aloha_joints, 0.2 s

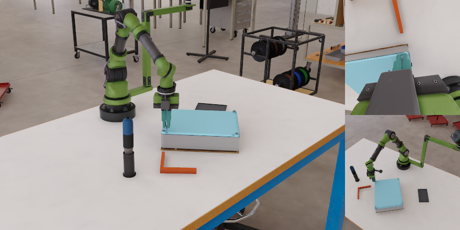R joints 21 26 11 99 -24 66 25, 421 -86 116, 0 0 -100, -76 -65 0, 5. Camera 1523 -1155 803, -65 65 -39, 71 71 0
[0.359, 0.446, 0.199, 1.726, -0.413, 1.150, 0.432, 0.06]

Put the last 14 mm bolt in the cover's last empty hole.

[0.377, 0.434, 0.196, 1.744, -0.408, 1.143, 0.412, 0.05]
